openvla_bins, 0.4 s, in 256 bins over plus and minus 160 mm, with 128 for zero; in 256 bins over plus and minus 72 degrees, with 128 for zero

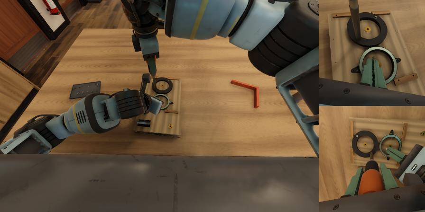R -27 -152 418, 7 45 89, 18 87 -45, 37. L -12 -26 509, 34 -11 93, 86 43 -26, 2. Base. Camera 471, 0 -51 -86

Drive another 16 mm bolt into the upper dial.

128 128 128 128 128 128 1 128 128 128 128 128 128 0 128 128 128
